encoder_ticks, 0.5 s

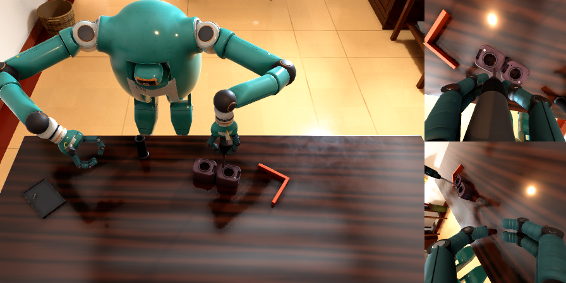R joints 70 74 -47 105 -65 58 -88, 498 -148 913, 6 70 -72, 58 -61 -54, 20, tips 0 -19 130, 12 18 131, -12 18 130. L joints 75 76 -40 111 -90 101 -28, 463 293 931, 1 1 -100, 18 -98 -1, 23, tips 0 19 145, 12 -19 147, -12 -23 147. Torso joints 425. Base. Camera 1255 255 1935, -64 0 -77, -1 100 1
2839,2892,1513,3240,1307,2709,1044,20,0,-19,130,12,18,131,-12,18,130,2900,2918,1596,3315,1022,3198,1727,23,0,19,145,12,-19,147,-12,-23,147,425,0,0,2048

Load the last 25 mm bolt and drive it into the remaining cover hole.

2839,2892,1513,3240,1306,2709,1044,19,0,-18,130,12,17,131,-12,17,131,2845,2964,1640,3281,1087,3143,1651,8,0,2,138,12,-3,141,-12,-6,141,424,0,0,2048
